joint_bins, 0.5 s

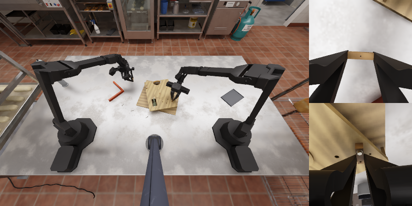R joints 43 23 98 30 72 58, 283 -127 812, -44 24 -87, -47 -88 0, 8. L joints 31 28 85 14 58 -58, 468 176 811, 3 -26 -96, -99 -13 0, 33. Head 0 60. Camera -93 0 1412, 50 0 -87, 0 -100 0

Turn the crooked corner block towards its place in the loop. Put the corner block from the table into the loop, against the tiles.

130 135 116 120 144 109 0 128 128 128 128 128 128 91 128 128
